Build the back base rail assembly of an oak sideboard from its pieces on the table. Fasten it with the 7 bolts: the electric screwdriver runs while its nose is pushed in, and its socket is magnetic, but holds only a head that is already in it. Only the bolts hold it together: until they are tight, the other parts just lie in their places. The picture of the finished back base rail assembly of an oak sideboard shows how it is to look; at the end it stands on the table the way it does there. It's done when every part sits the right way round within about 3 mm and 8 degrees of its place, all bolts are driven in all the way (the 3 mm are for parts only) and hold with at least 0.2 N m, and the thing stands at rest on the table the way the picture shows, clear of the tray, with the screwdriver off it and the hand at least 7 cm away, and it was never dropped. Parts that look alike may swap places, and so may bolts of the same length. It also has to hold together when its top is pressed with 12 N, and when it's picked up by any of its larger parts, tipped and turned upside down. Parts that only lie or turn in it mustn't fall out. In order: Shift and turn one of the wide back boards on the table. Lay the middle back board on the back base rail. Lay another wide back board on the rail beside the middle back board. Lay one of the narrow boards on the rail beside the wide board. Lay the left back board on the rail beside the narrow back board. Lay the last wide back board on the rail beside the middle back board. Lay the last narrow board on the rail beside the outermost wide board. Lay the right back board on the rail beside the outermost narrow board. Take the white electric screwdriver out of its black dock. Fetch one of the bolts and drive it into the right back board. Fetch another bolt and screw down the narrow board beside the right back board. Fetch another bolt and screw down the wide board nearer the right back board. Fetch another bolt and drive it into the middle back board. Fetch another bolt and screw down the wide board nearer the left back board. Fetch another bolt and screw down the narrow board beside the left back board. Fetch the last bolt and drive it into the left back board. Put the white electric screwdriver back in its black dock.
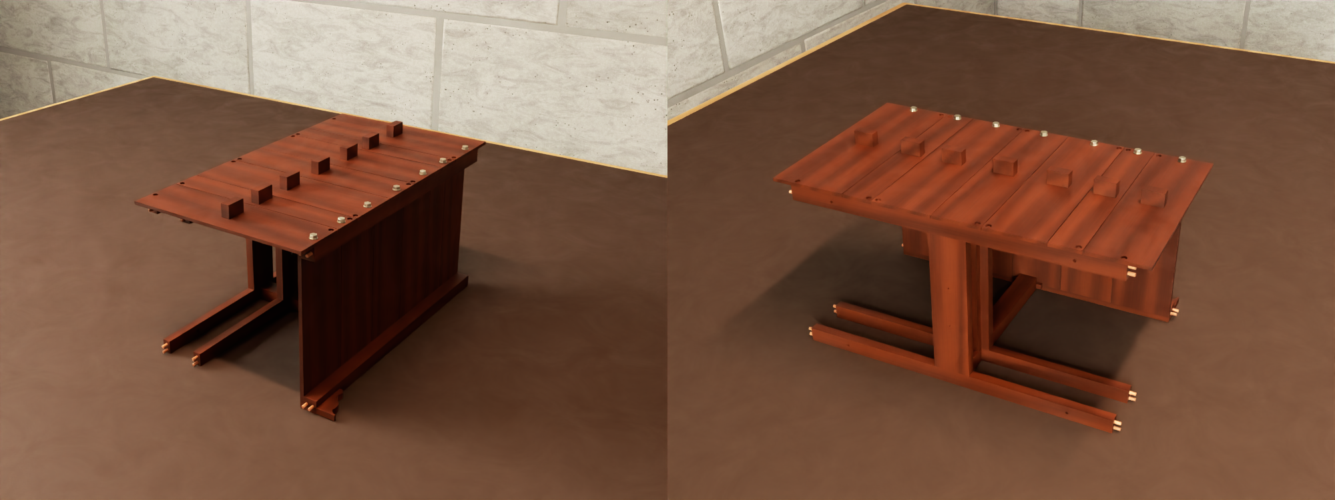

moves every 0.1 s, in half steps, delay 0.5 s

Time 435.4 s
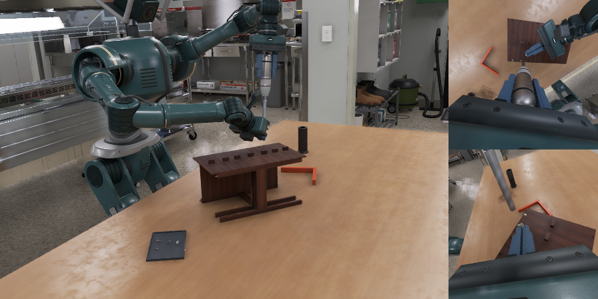C517 R529601604543556571586499448002e433564547 L534555617489597480404485478034e525511699

L499504498
hold
L498498501498502501500
hold
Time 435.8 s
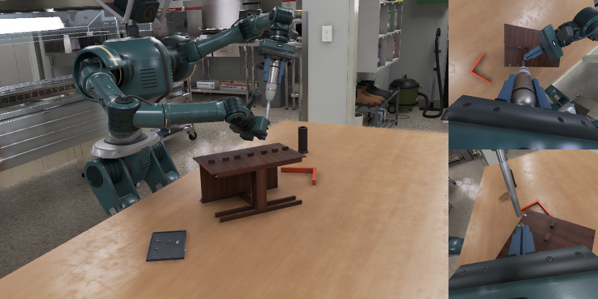C517 R529601604543556571586500448002e433564547 L538560620480592465406472481034e529519711

hold
L500498500
hold
hold
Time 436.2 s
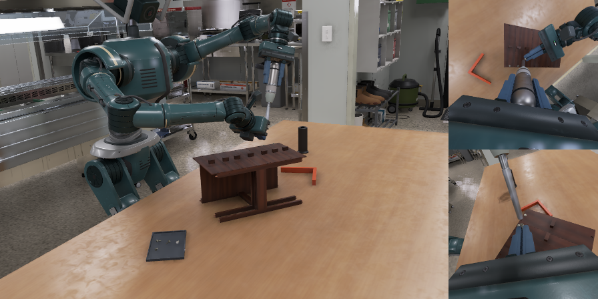C517 R529601604543556571586499448002e433564547 L538561619480592465406473481034e529520711

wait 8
L499498498
L497496492
L495496489
L494500492
L497502495
L498504497
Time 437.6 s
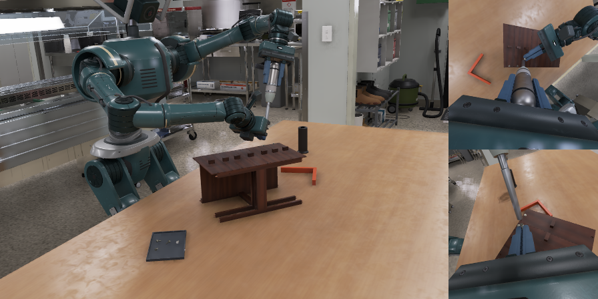C517 R529601604543556571586500448002e433564547 L538561619480592465406472482034e530520711

L498504497
L498504497
R500498500 L499502498494522492500
L499502498486558478500
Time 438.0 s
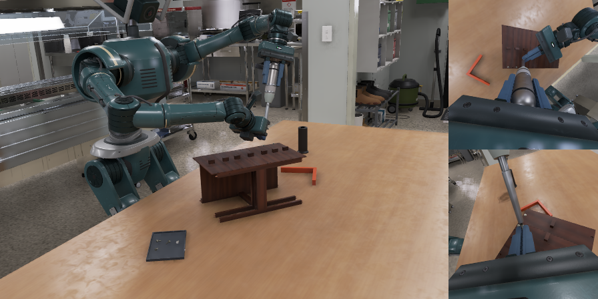C517 R529601604543556571586500448002e433564547 L537561618480592465406472482034e529520710

L499502498480584470500
L499502498480594466500
L497502499479596464500e503512498
L497502499480594466500
